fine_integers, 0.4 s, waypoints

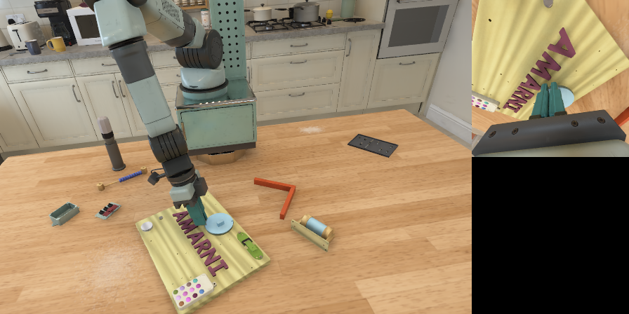R 390 -85 42, 13 19 -97, -96 28 -7, 6. Camera 945 -31 575, -84 8 -54, 13 99 -7
39013,-8467,4164,-17631,23291,1116,607

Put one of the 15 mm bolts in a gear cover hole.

39118,-8356,3533,-17631,23293,1115,0
